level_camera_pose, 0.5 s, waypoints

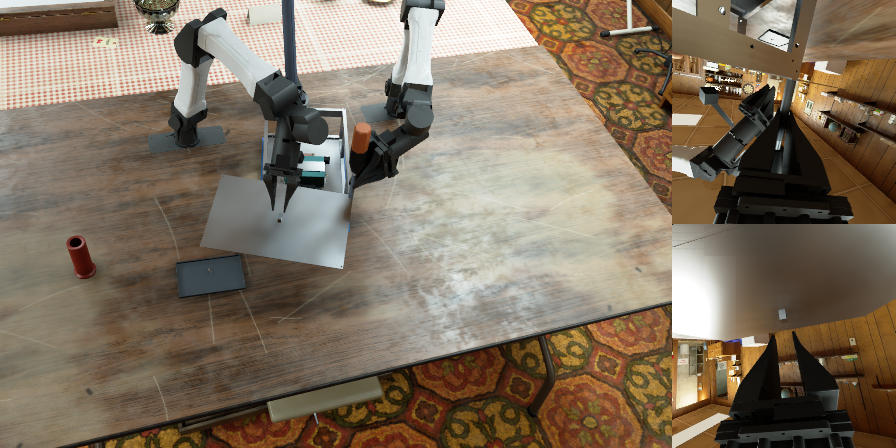R -20 1151 965, -10 69 -72, 99 1 -12, 22. L 148 1146 1045, -79 27 -55, 58 1 -82, 11. Camera 2071, 7 78 63, 100 -9 0
R495788491490569428599501488022 L537787511421527445558501418011

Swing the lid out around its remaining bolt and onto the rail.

R495788491490569428599501487022 L537787511421527445558501418009
